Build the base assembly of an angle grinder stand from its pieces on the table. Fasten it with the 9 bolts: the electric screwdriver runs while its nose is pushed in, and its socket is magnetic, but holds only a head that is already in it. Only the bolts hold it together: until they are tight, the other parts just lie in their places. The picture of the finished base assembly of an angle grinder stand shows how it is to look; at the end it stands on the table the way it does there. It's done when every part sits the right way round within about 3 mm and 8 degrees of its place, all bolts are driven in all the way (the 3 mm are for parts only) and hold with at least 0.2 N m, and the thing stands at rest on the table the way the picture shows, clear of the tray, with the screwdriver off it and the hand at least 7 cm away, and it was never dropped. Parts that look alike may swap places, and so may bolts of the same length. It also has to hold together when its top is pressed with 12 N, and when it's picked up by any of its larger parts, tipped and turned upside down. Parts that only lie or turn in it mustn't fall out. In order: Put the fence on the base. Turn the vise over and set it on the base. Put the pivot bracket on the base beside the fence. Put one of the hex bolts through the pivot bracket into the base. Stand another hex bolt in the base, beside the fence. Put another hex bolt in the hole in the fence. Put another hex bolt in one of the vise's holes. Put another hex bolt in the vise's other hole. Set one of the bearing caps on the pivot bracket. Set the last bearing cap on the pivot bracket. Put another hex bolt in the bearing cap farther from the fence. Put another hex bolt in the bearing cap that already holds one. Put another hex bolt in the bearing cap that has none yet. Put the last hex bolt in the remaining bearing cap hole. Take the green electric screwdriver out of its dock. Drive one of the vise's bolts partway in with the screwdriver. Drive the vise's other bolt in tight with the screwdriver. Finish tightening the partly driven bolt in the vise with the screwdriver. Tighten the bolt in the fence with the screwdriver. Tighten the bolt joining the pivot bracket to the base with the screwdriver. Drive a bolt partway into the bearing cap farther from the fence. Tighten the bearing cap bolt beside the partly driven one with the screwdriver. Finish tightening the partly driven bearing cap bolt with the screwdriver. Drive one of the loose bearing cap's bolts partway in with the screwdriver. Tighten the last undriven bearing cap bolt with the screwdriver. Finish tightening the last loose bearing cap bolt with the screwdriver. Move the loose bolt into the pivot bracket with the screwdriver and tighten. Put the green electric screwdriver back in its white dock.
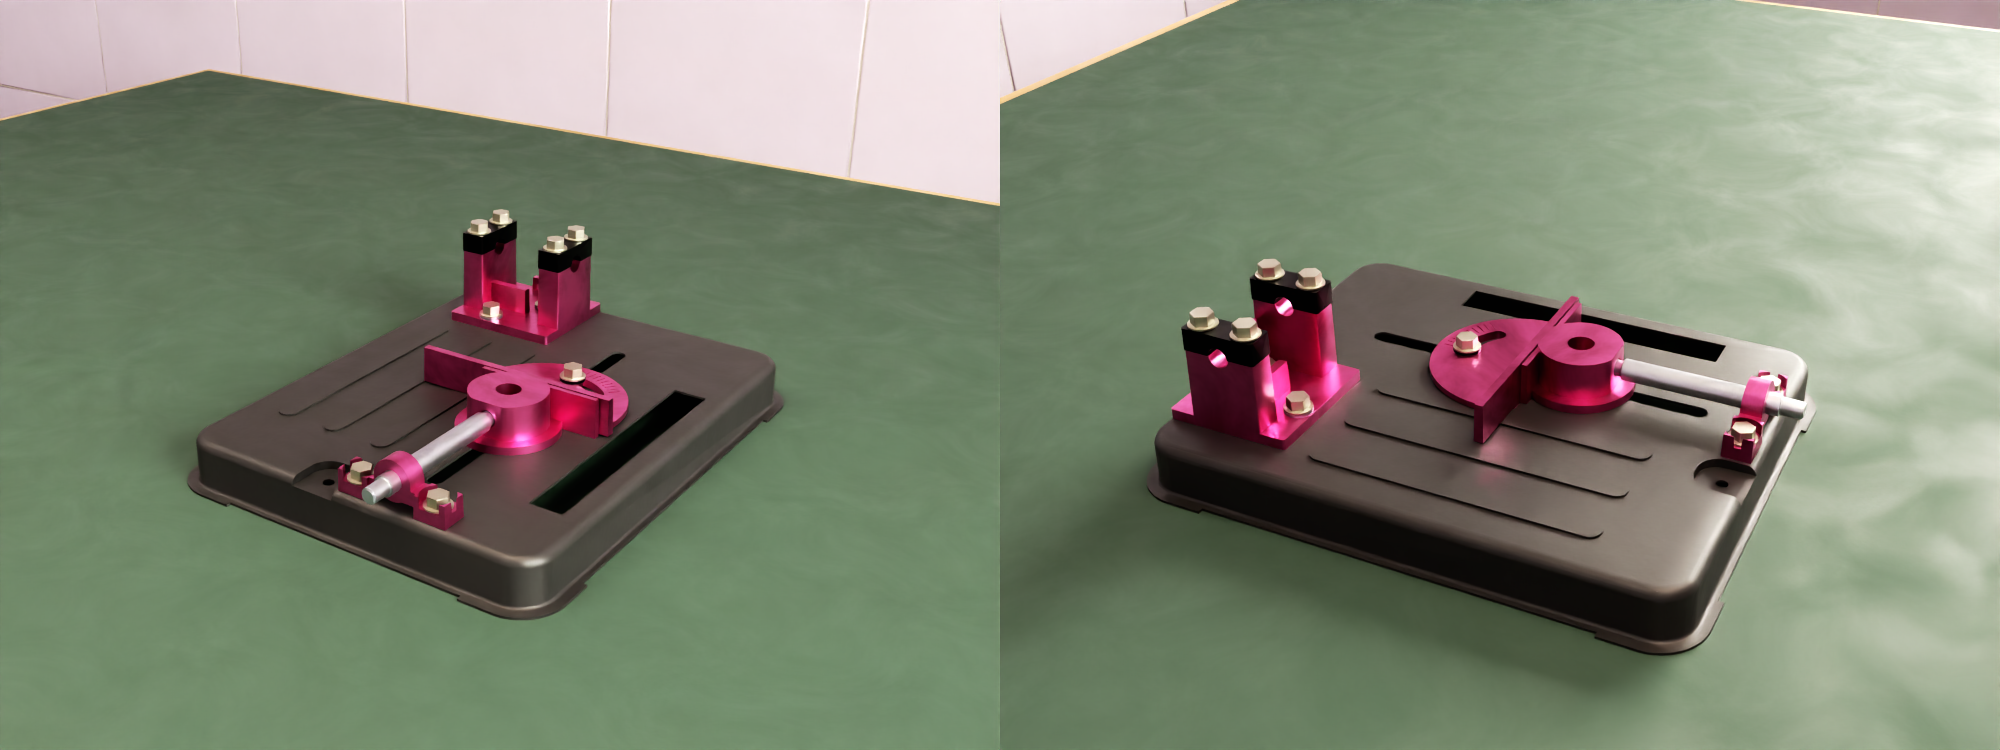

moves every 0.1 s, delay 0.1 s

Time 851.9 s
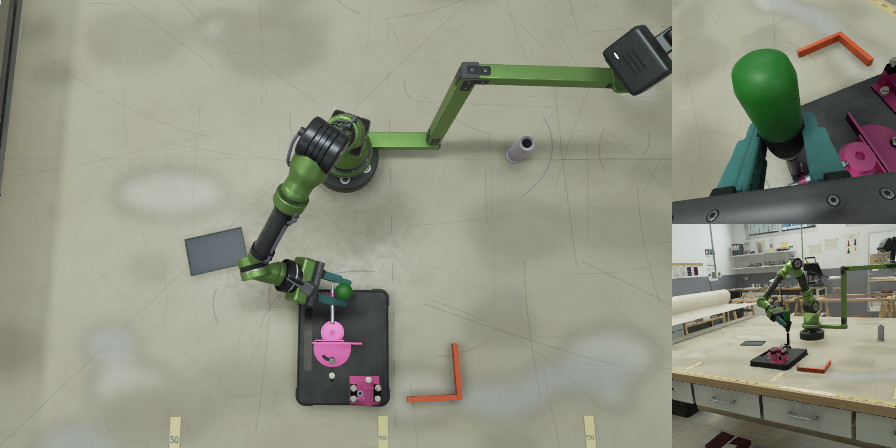C579 R506801268581555480475502403037e495717325

hold
hold
hold
hold
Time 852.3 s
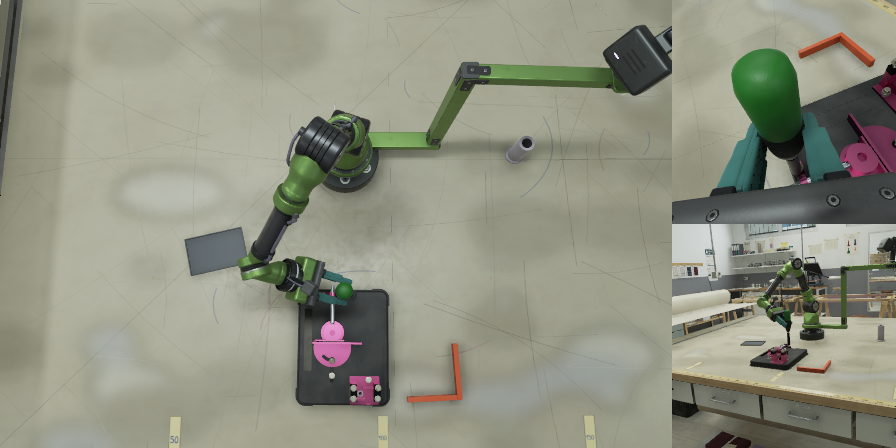C579 R507801268581555480475502403037e495717325

hold
hold
R499504501
hold
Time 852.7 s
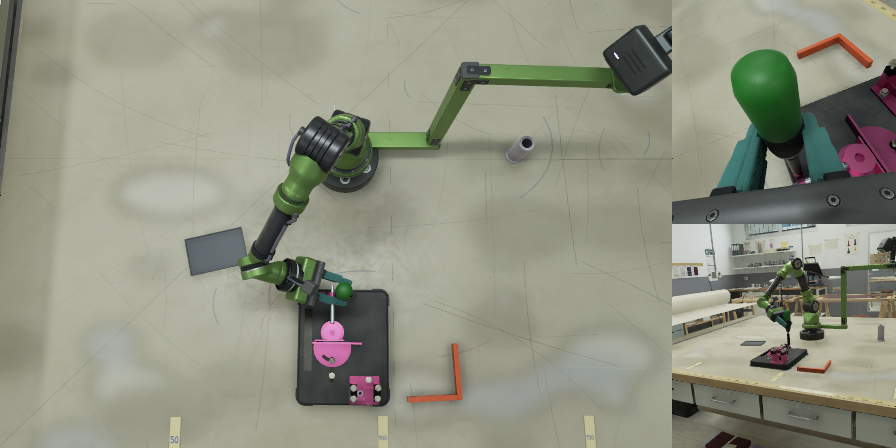C579 R507801268581555479475500403036e495717325

R499503501
R499504501
hold
R499504501
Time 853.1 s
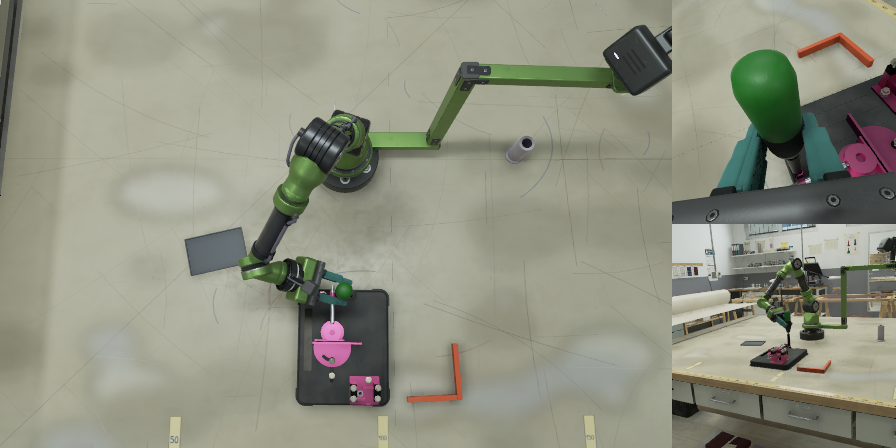C579 R507802268581555479475500403036e495717325

hold
R499504500
hold
hold
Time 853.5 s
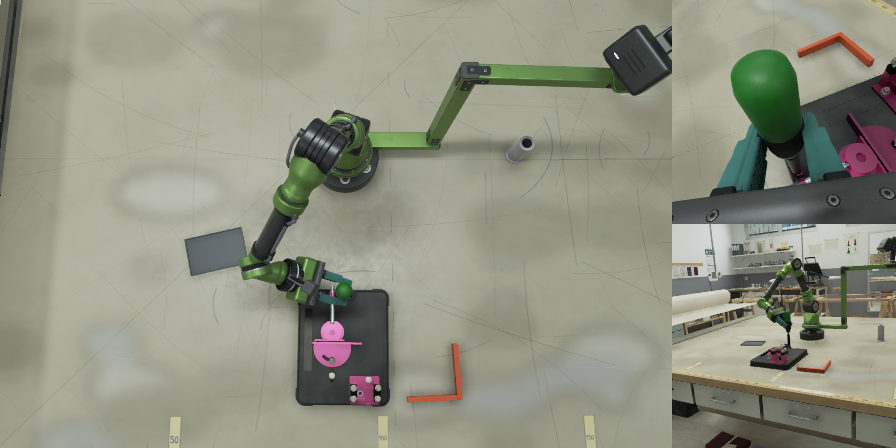C579 R507802268581555479475501403036e495717324

R499503501
hold
hold
hold
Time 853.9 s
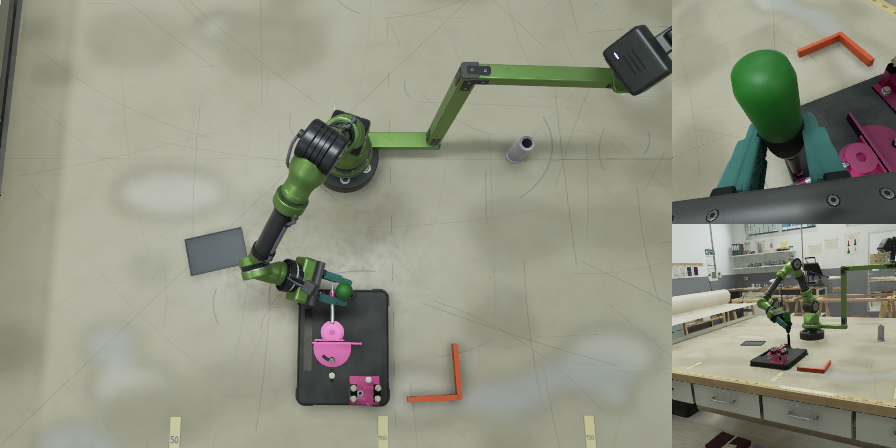C579 R507802268581555479475501403036e495717324

hold
hold
hold
hold
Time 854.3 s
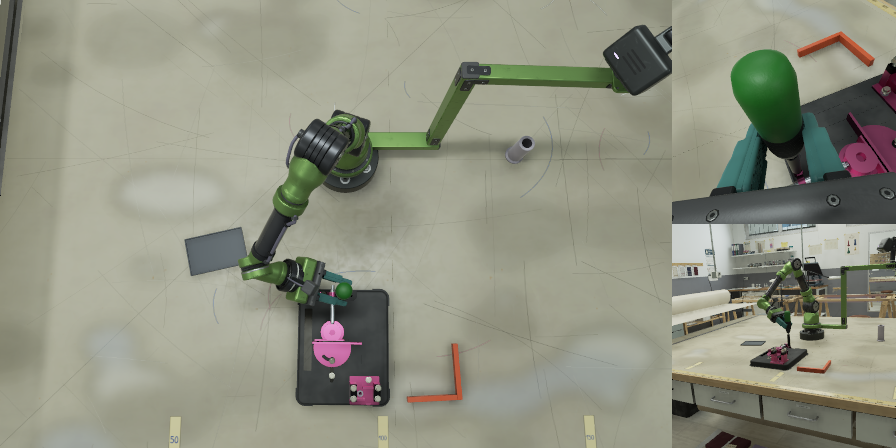C579 R507802268581555479475501403036e495717324

hold
hold
hold
hold
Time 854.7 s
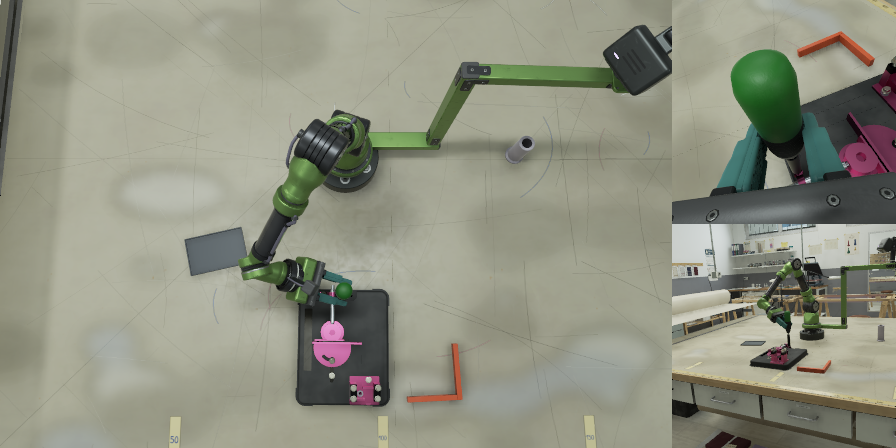C579 R507803268581555479475501403036e495717324

hold
hold
hold
hold
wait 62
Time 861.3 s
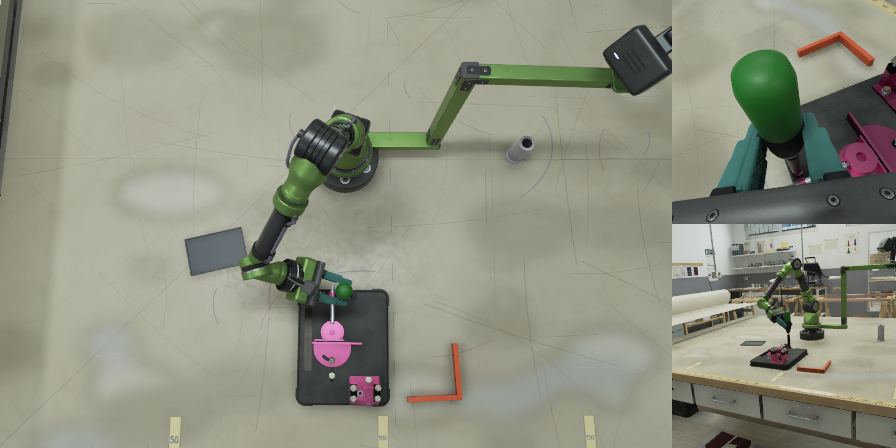C579 R507803268581555479475501403036e495717324

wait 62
R499500501
R499498501
R498495501
R498491501
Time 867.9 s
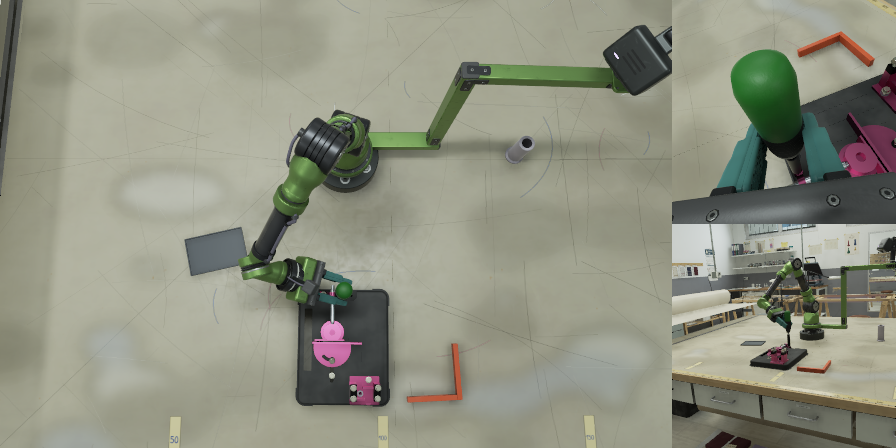C579 R507802268581555479475500403036e495717325

R497486501
R495484500
R491485499
R485487500
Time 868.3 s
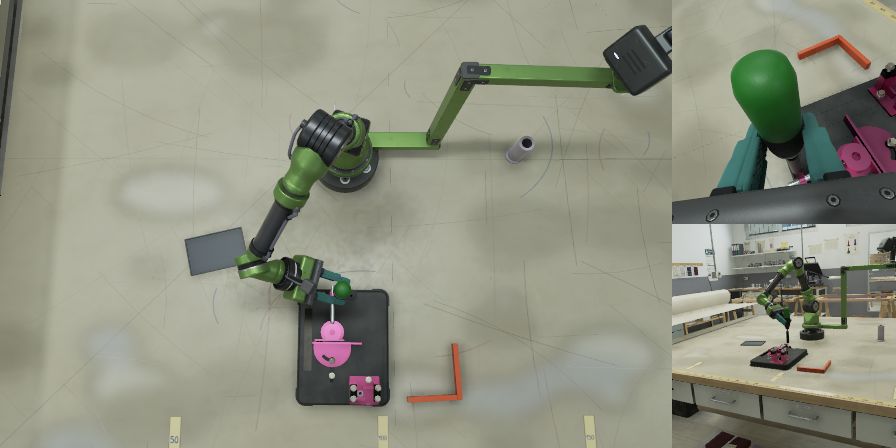C579 R505797268580556480475500403036e496716328

R483492500
R484497500
R488501500
R493503500
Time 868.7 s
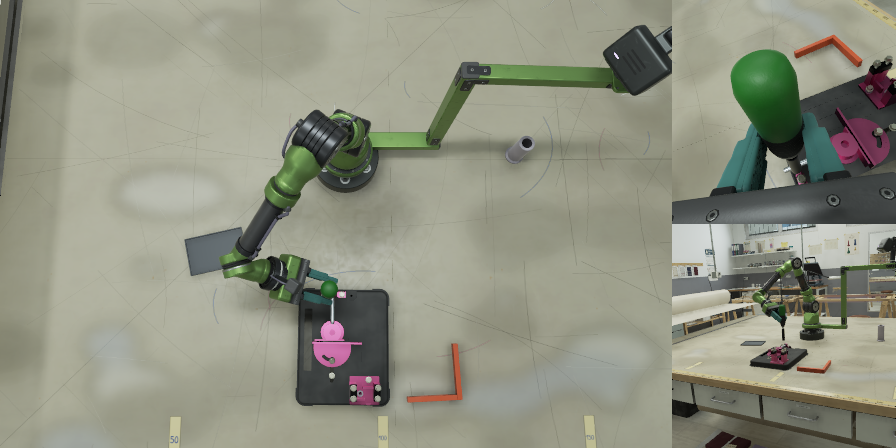C579 R498794268580556480475500403036e494716328

R496502500
hold
hold
hold
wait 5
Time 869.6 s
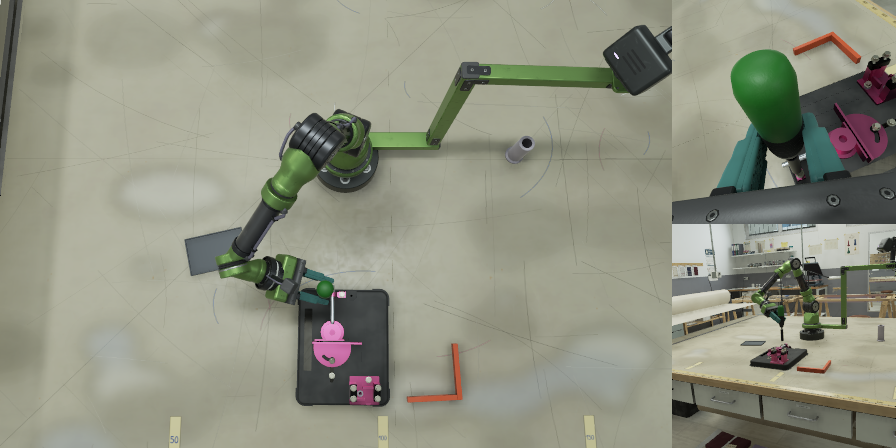C579 R497795268580556480475500403036e493717327

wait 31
R498502499500500499500
R496504499499500498500
R496506500
R498507500
R500508500
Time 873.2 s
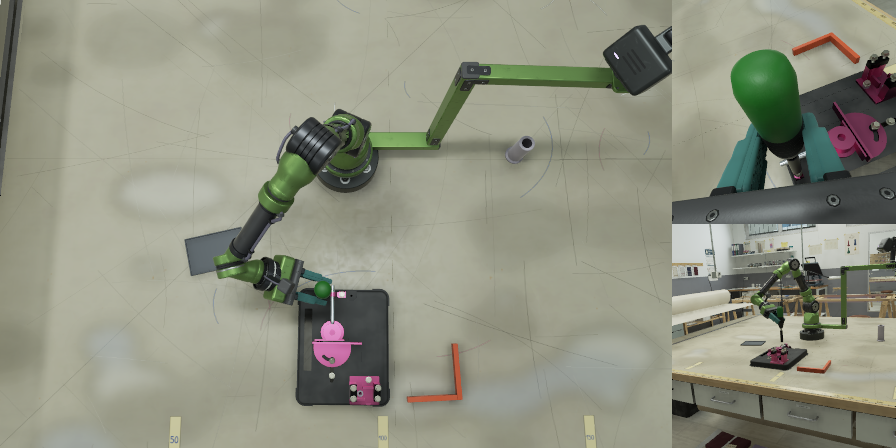C579 R496797268581554479475500403036e491718325

R500508500
R500508500500500499500
R500508500
R500508500
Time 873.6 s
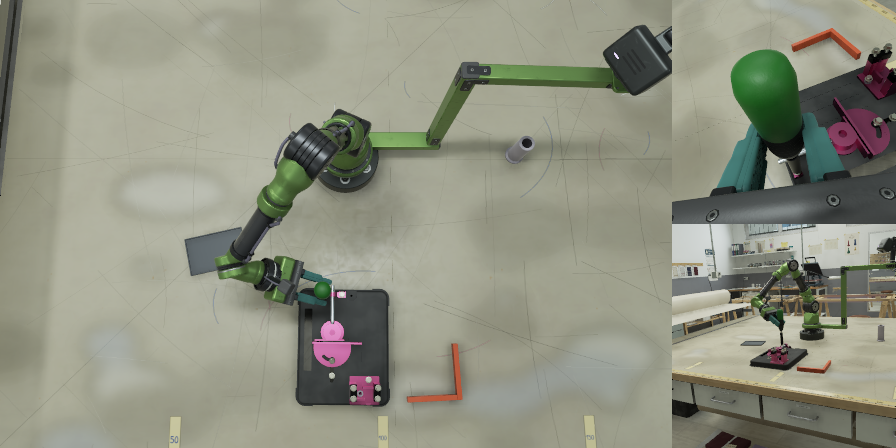C579 R496800268582554479475500403036e490719322

hold
R501505502
hold
hold
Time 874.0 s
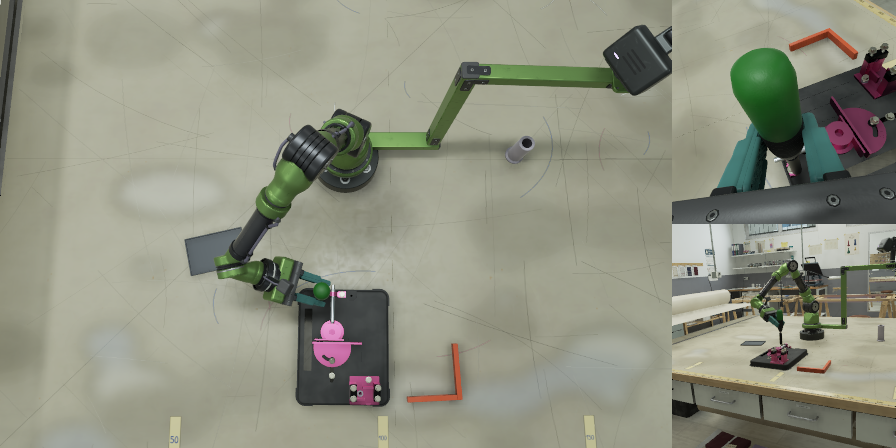C579 R495801268581554479475499403036e490719322

hold
R501504500
hold
hold
